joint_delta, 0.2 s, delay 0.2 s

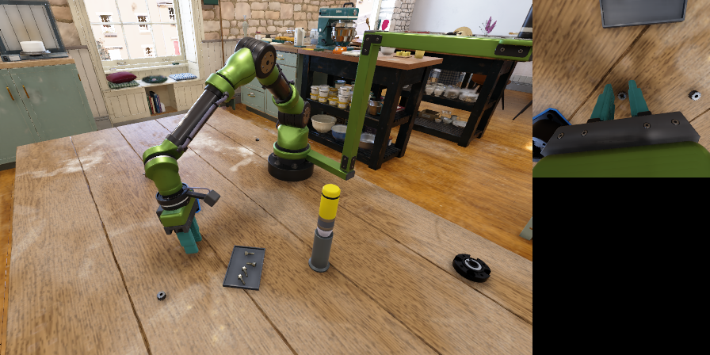R joints -24 46 -14 84 2 69 20, 454 151 24, -12 11 -99, 61 79 1, 28. Camera 601 621 494, -53 -67 -52, -79 61 1

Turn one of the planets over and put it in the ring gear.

R501503501504505490501500
